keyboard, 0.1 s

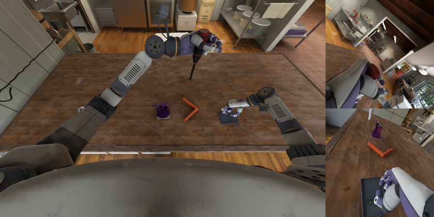R 428 629 342, -7 97 -24, -89 5 46, 4, tips 17 33 106, 18 61 108, 6 44 75, -10 40 66, -21 39 59. L 192 196 375, 85 0 -52, -52 3 -85, 9, tips 16 -16 126, 20 -37 117, 6 -43 77, -10 -39 76, -22 -36 73. Base. Head 0 58. Camera 656, 0 85 53, 100 0 0

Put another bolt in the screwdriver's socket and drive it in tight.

R> d2 f2 w1 k1 q3 j1 x1 L> x2
